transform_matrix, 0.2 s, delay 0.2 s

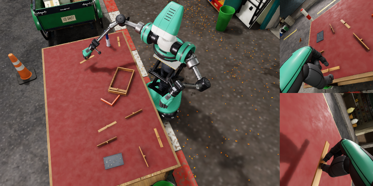R 531 -655 90, 1 -35 -94, 98 -16 7, 0, tips 13 37 125, 16 55 125, 6 45 65, -10 42 57, -22 41 52. L 541 350 262, 0 -1 -100, -96 26 0, 14, tips 15 -26 124, 15 -67 126, 7 -43 75, -10 -40 66, -21 -39 59. Base. Camera 1233 755 1579, -41 -39 -83, -67 74 -2
right matrix: 0.173 0.985 0.007 0.531 0.923 -0.160 -0.349 -0.655 -0.343 0.066 -0.937 0.090; gripper: 0.000; thumb: 0.013 0.037 0.125; index: 0.016 0.055 0.125; middle: 0.006 0.045 0.065; ring: -0.010 0.042 0.057; little: -0.022 0.041 0.052
left matrix: -0.263 -0.965 0.002 0.541 -0.965 0.263 -0.009 0.350 0.008 -0.004 -1.000 0.262; gripper: 0.014; thumb: 0.015 -0.026 0.124; index: 0.015 -0.067 0.126; middle: 0.007 -0.043 0.075; ring: -0.010 -0.040 0.066; little: -0.021 -0.039 0.059
base: 0.000 0.000 0.000

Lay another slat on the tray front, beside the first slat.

right matrix: 0.172 0.985 0.002 0.531 0.924 -0.161 -0.348 -0.655 -0.343 0.061 -0.938 0.103; thumb: 0.015 0.045 0.122; index: 0.017 0.048 0.123; middle: 0.006 0.044 0.065; little: -0.021 0.041 0.053
left matrix: -0.263 -0.965 0.001 0.541 -0.965 0.263 -0.008 0.350 0.008 -0.003 -1.000 0.262; index: 0.016 -0.067 0.125; middle: 0.006 -0.043 0.075
